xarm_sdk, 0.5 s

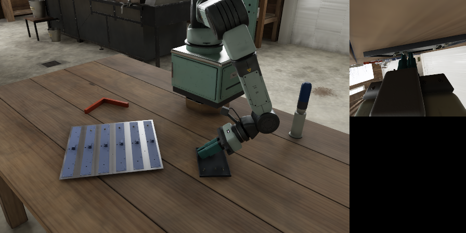R 321 241 21, 61 -58 -55, 69 72 0, 6. Camera 975 748 609, -63 -61 -48, -70 72 0
arm.set_servo_cartesian([321.4, 241.2, 21.4, -179.9, 56.8, 136.4])
arm.set_gripper_position(55)

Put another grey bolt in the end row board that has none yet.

arm.set_servo_cartesian([337.3, 213.0, 62.0, -180.3, 53.2, 134.9])
arm.set_gripper_position(1)
